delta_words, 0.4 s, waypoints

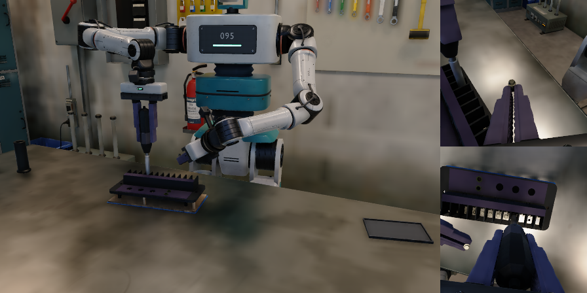R -223 313 1109, 0 100 -1, -97 0 25, 33. L -118 390 1128, -54 52 66, 70 -16 70, 4. Base. Camera 495, 0 29 96, 100 0 0

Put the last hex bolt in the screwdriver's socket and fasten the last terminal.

R down 3 away 1 tipaway 0 close 33 L left 4 away 1 tipaway 0 close 4 B500500500
